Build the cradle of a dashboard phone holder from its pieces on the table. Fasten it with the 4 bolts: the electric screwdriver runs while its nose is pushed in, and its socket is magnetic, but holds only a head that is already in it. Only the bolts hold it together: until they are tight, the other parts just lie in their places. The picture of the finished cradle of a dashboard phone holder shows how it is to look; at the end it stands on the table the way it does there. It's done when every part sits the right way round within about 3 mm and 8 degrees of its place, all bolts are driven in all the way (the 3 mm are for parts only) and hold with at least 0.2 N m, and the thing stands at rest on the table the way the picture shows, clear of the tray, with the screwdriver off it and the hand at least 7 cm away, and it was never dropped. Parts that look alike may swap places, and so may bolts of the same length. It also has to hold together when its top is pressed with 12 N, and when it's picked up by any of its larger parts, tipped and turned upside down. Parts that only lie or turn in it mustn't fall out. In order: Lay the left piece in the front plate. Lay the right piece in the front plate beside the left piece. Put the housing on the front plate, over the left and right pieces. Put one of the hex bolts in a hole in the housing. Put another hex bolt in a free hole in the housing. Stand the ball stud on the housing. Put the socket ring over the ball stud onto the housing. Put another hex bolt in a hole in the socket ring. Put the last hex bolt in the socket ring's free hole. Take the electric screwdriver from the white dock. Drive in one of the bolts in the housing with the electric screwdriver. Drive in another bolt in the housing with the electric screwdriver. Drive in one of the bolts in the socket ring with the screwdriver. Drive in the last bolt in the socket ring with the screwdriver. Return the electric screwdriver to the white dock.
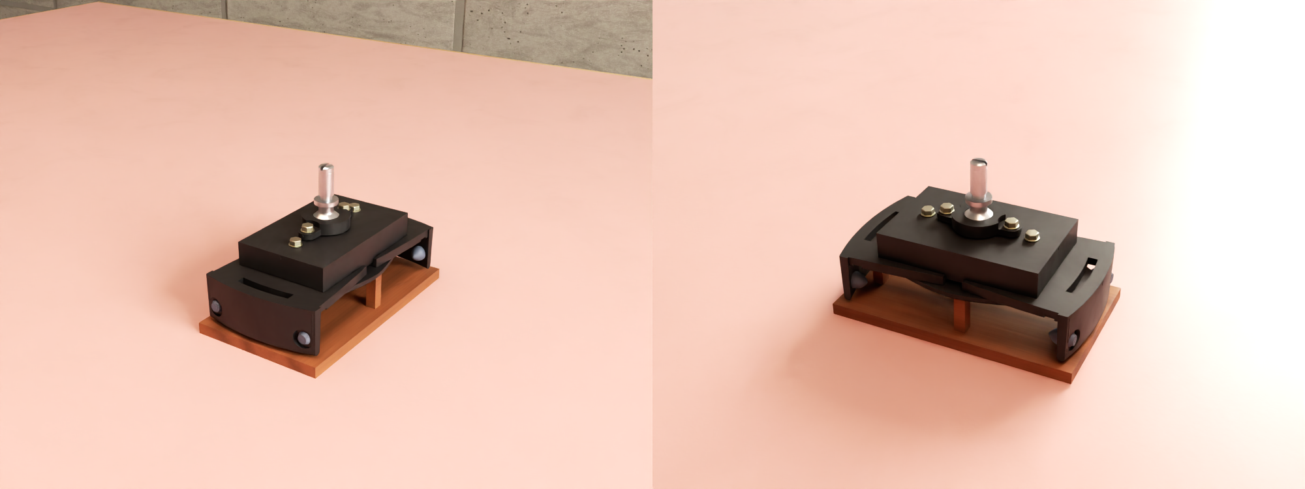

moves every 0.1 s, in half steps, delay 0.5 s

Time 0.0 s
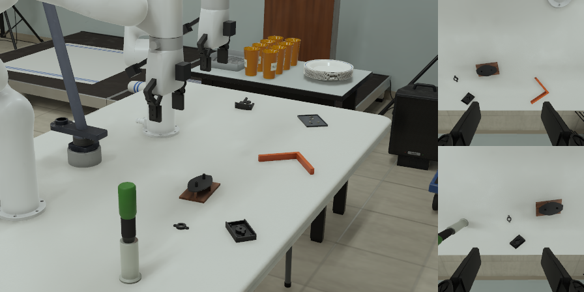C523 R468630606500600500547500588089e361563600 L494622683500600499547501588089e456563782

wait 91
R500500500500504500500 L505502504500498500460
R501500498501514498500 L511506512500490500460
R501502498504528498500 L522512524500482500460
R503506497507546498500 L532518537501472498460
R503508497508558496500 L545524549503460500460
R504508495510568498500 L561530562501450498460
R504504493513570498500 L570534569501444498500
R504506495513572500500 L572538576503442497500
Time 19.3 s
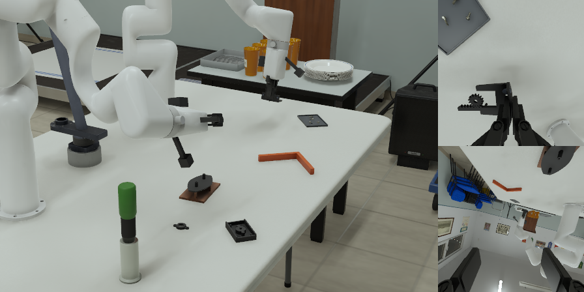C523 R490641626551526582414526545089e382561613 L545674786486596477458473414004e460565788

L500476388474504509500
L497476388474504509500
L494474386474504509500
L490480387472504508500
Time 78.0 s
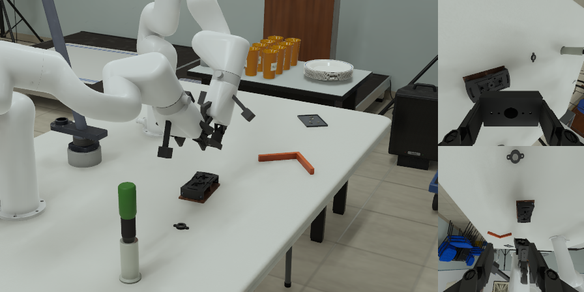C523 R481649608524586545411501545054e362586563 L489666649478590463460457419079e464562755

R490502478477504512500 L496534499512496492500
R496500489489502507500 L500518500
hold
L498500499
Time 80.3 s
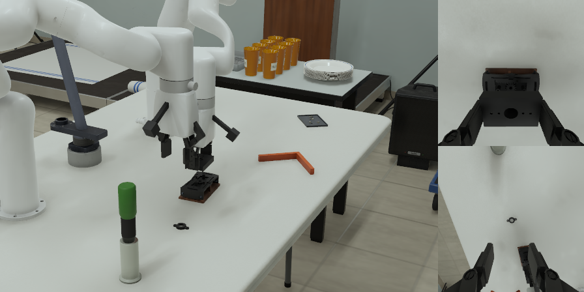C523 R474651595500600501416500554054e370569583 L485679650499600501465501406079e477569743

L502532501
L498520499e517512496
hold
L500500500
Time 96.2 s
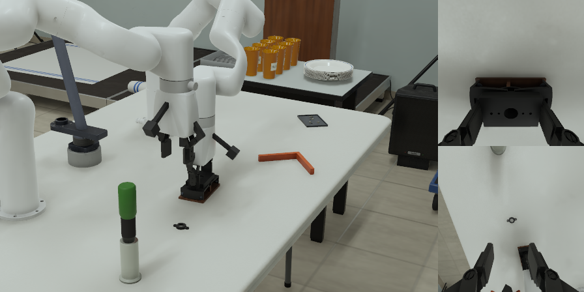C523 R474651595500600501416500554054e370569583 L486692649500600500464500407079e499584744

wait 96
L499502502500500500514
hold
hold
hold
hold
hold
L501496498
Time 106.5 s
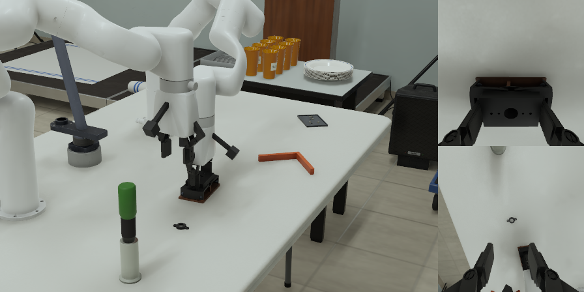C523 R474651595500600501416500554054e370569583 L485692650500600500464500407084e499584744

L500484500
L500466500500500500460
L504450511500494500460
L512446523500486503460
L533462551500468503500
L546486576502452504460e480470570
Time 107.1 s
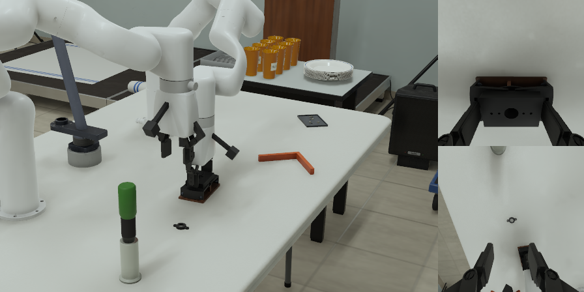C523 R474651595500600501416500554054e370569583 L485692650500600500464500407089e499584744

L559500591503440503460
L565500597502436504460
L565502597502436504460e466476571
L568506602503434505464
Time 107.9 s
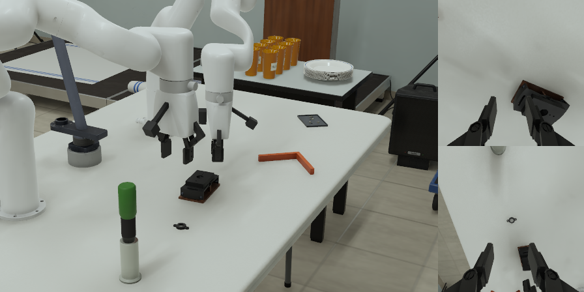C523 R474651595500600501416500554054e370569583 L499681671498600500512500401041e490573763

L558502596505438504500
L562502600505438504500
L561502601503436503500e468496528
L559504597506436502500
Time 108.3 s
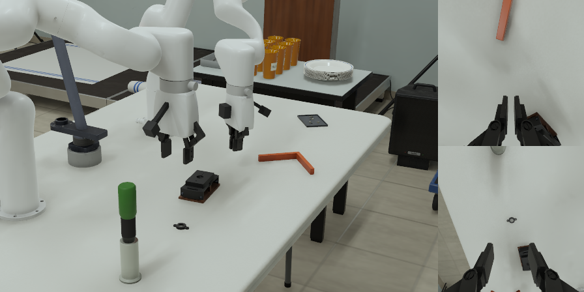C523 R474651595500600501416500554054e370569583 L512682691496600500555502416009e483569776

L556506595506438502500e481496507
L560504593506438502500
L562506600506436502500e491496498
L560504593506438502500
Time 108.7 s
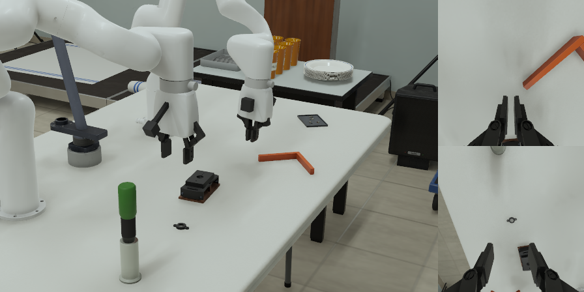C523 R474651595500600501416500554054e370569583 L525682711493600500586506449009e475568784

L564504601507436501500
L565502599507436501500e513506506
L564500598507436501500
L566498595506436502500
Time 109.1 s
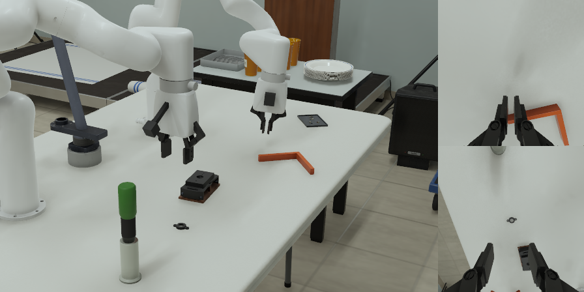C523 R474651595500600501416500554054e370569583 L538684733491600500600509497009e471567786

L563500590507440501500
L562504597509438502500
L560504600509438502500
L560500600507438501500
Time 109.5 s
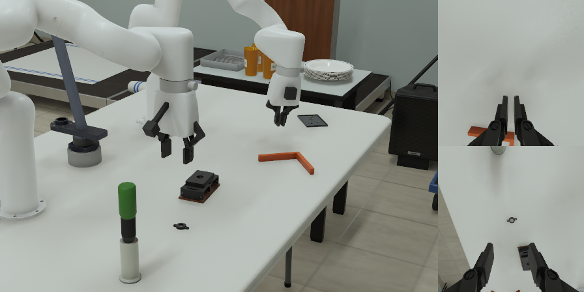C523 R474651595500600501416500554054e370569583 L550684751490599500592509537009e472567786

L559502597508440499500
L559504594510440501500
L551506579509448502500
L542504564507458501500e534520494
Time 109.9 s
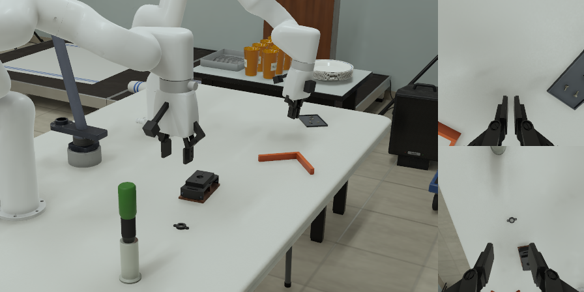C523 R474651595500600501416500554054e370569583 L564685774488599500563508578009e480573792

L528504547504470501500e528508476
L519500527503482500500e519500474
L510498513
L503500505501498498500
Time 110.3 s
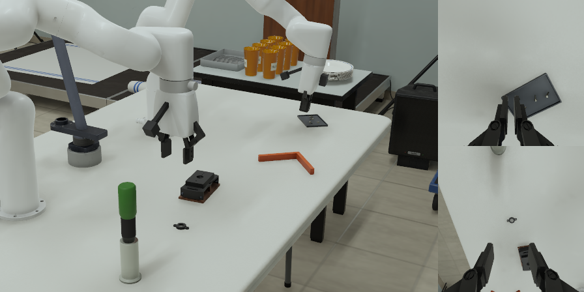C523 R474651595500600501416500554054e370569583 L574685791487599500530504595009e485578796

L500498500501500498500
L500500500
hold
hold
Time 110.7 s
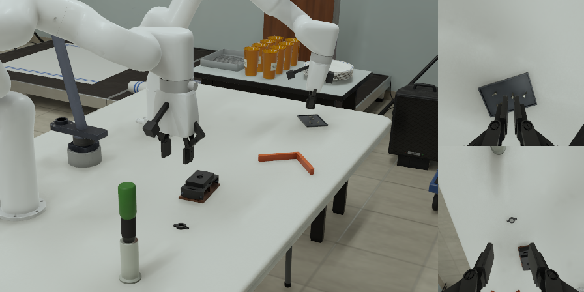C523 R474651595500600501416500554054e370569583 L579686800486599500510501599009e491581794

hold
hold
hold
hold
hold
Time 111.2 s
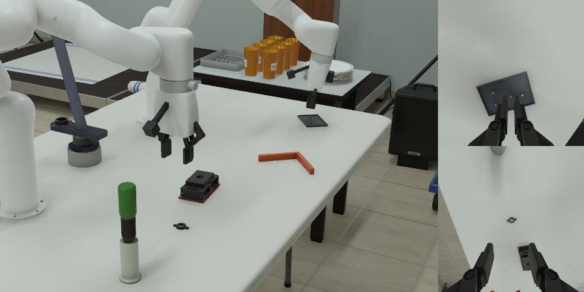C523 R474651595500600501416500554054e370569583 L580686800486599501510501599009e491580794

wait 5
L500500500500502500500
L496508502500508500500
L493518502500514500500
L489532504500520500500
L489538504500522500500
L492538504500516500500
L496534502
L500518500
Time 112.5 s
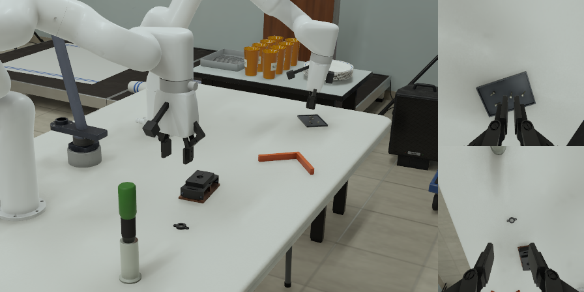C523 R474651595500600501416500554054e370569583 L579687800487599501514501599009e491580794

hold
hold
L500500500
hold
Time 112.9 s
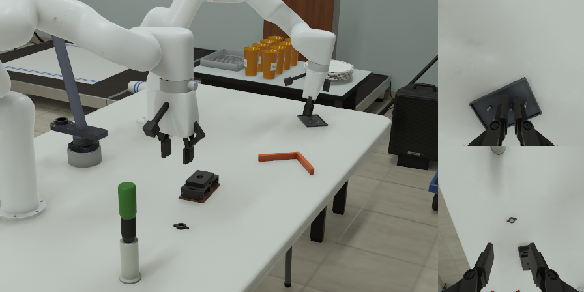C523 R474651595500600501416500554054e370569583 L577695801486599503526501596009e492583796

L500502500
L503502500
hold
L503502500
L500502500
L500504500
hold
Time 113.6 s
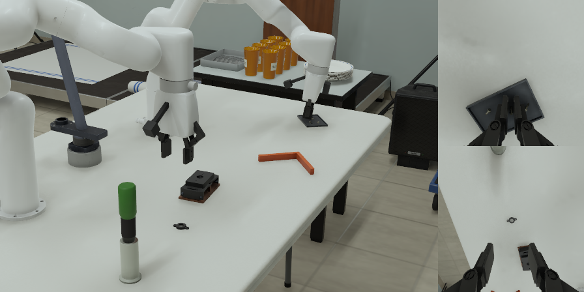C523 R474651595500600501416500554054e370569583 L577696801487599503526501597009e492583796

L500502500500500500491
hold
hold
hold
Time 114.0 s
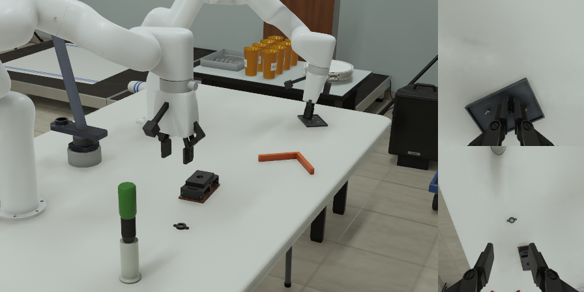C523 R474651595500600501416500554054e370569583 L578696801487599503526501597009e493584796

hold
L500502500
hold
hold
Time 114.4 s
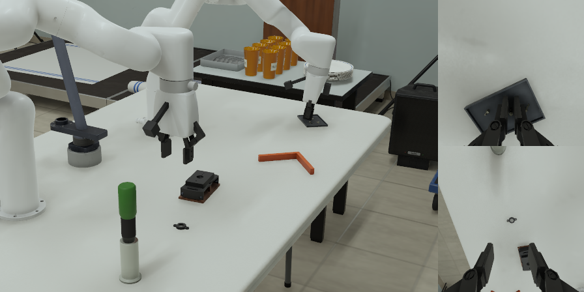C523 R474651595500600501416500554054e370569583 L578697801487599503526501596003e493584797

L500504500
hold
hold
L497504500
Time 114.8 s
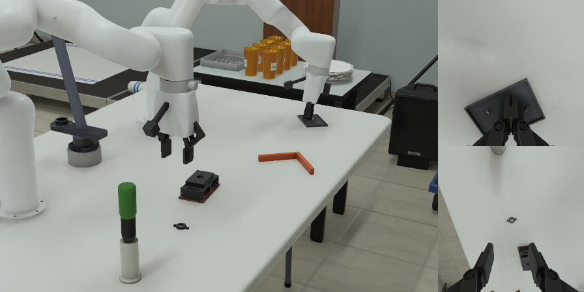C523 R474651595500600501416500554054e370569583 L578697801487599503526501596001e493584797

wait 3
Le489526551
hold
R502500501 L499498504
R502500507 L503482497
R507500514 L500462497500502500500
R509500518 L498440490497504500500
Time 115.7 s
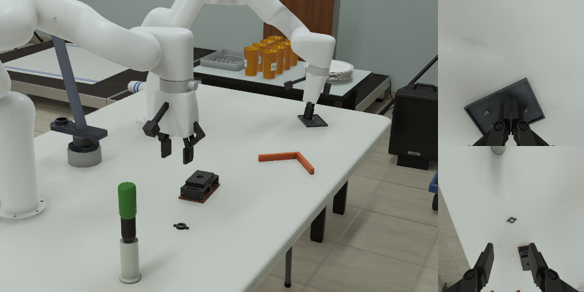C523 R474651595500600501416500554054e370569583 L578697801487599503526501596001e493584797

R511502517501500498500e511500499 L487444468492512504500
R515502526 L473462446486520507500
R518500531503500500500 L462480427479528509500
R521498541501500498500 L457490417477532509500
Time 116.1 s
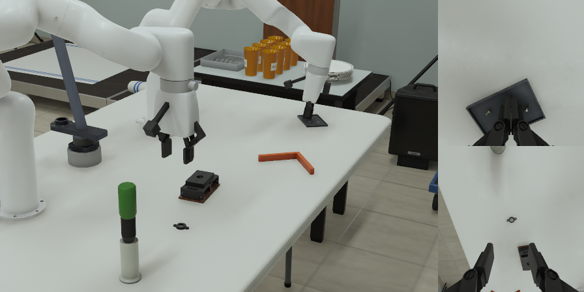C523 R475651597500600501416500554054e370569584 L578693801487599503527501596001e490585802

R522500536503502497500e522496511 L459490416476532506500
R525502542503500497500 L460490414475532505500
R528500544 L459492416475530505500
R528500550503498497500e532494521 L460492414473532504500
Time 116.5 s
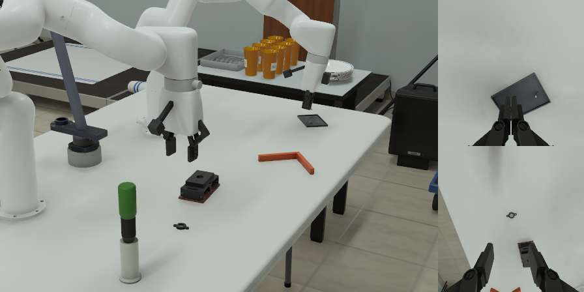C523 R478651602501600502416500554054e374568585 L573685791484599496539510592001e486581801

R527502549504500498500 L458492413475532502500
R527502546 L459490418475530502500
R528500550503500497500e530498520 L457492417472530502500
R529500546503500497500 L457494414472530500500
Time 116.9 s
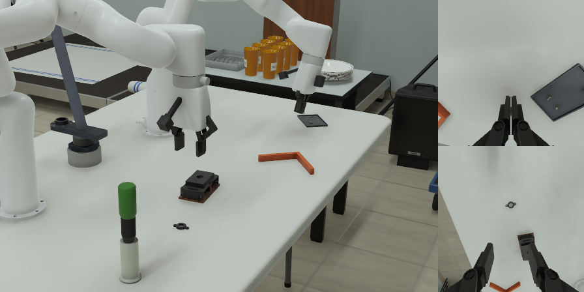C523 R482651609502600503416500554054e377567587 L566683775479597486556524579001e483580801

R529500543503500497500 L457494414473528498500
R528498550503500497500 L458492413471530497500
R527498549503500497500 L458492413471530497500
R525498545503500497500 L459492416471528497500
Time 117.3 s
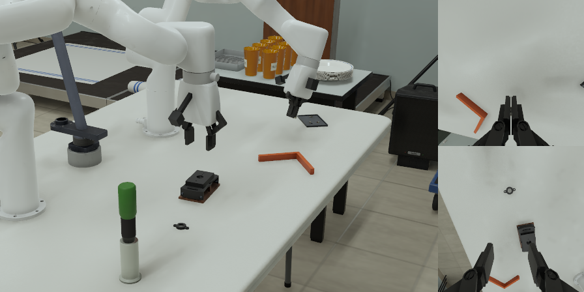C523 R487652619502600505416499554054e384566593 L557681758473593474571537560001e481580803

R525500548503500497500 L457492414470526495500
R525500545503500497500 L459490416470526493500e513534524
R525500545504500498500 L459490416470526493500
R527498546 L458488413470526493500
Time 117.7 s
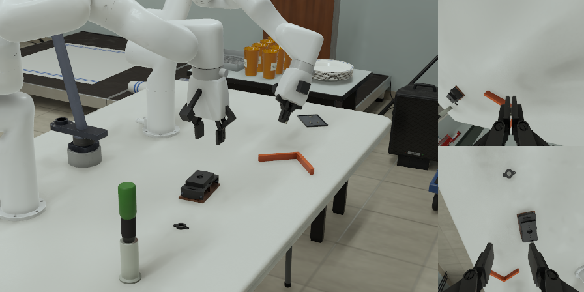C523 R494651630504600507416500554054e391566597 L548679738467586462583546532001e481583807

R528498547503500497500 L460488414468524491500
R528498547 L462490418469522490500e526546516
R527500546503500497500 L459492416468522489500
R525502545 L459490416468522489500
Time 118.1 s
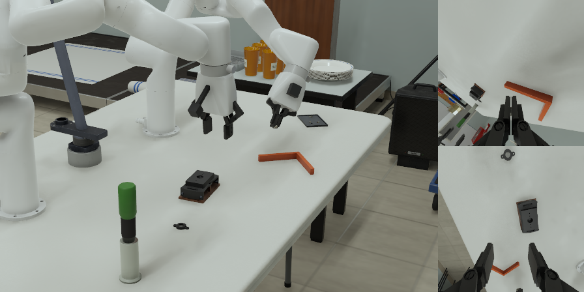C523 R498651638505599509416500554054e396567597 L540678723463580452588547509001e483587811

R525504542503500497500 L458490413468522489500
R519510537 L461490412466520487500e539552497
R513516524 L461490415466518487500
R512518523501500498500 L457490414466518487500
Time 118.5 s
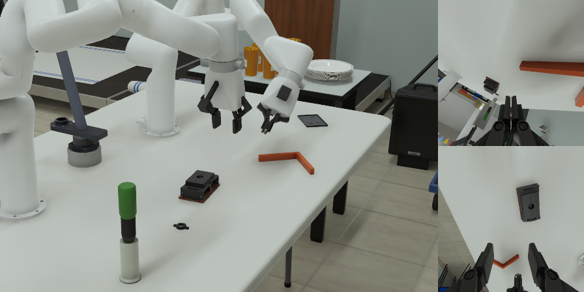C523 R504651649506599511416499554054e405571598 L531675703458570442590538481001e490598814

R510520519 L460490417468516486500e541554482
R508522512 L462492424470514486500
R505528507 L469494435475512487500
R502532504 L477494449479508490500
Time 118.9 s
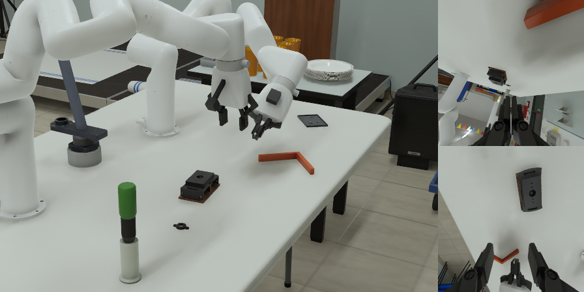C523 R508653656507599512416500554054e411574599 L523673685454559434588524460001e498608813

R502530504 L489498470488504495500
R503524503 L495498488
R503518503 L497498497498500499500
R503516503 L502500501
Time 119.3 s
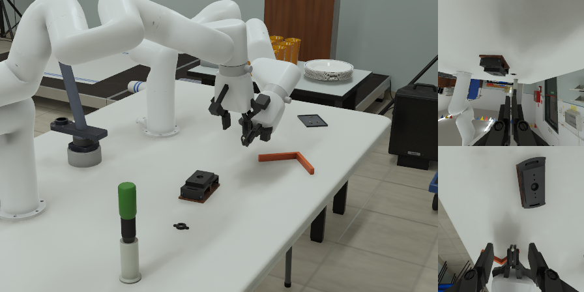C523 R510657659508599512416500554054e414576599 L516671671452550428585507448001e505615810

R502514501
R499508502
hold
hold
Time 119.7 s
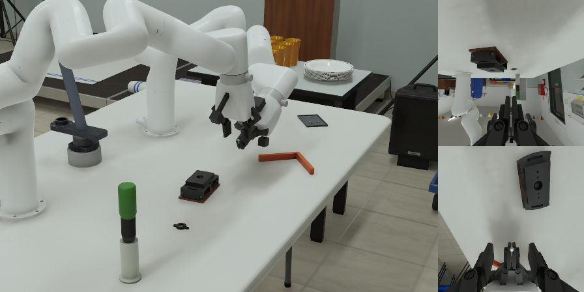C523 R510663660508599512416500554054e417578599 L514670665451546426584500445001e508620807

hold
hold
hold
hold
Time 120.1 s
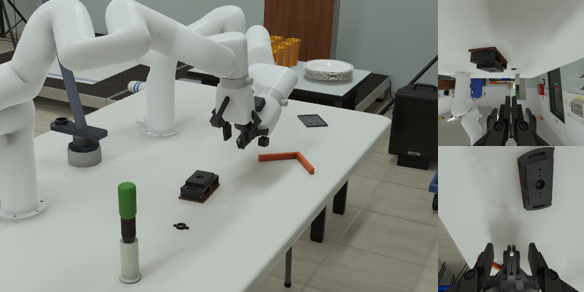C523 R511665660508599512416500554054e417579599 L514670665452546426584500445001e508620807

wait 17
R500500500500500500460
R498500499
R496498499
R496498499
hold
hold
R501500498500500500461
hold
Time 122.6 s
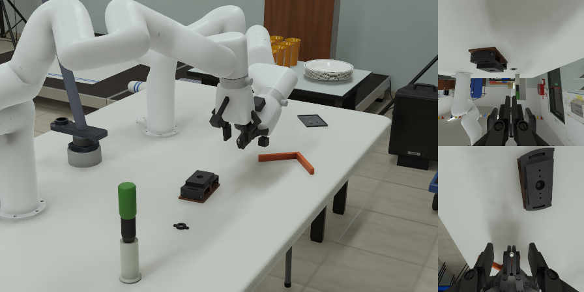C523 R510665660508599512416500554054e417579599 L514670666452546426584500445001e508620807

R500500500
hold
hold
L500500500
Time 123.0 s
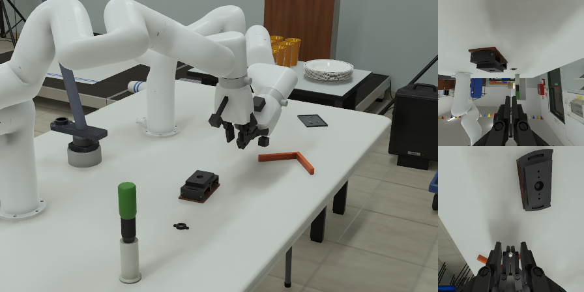C523 R510664660508599512416500554025e417578599 L514670666452546426584500445001e508620807

hold
hold
hold
hold
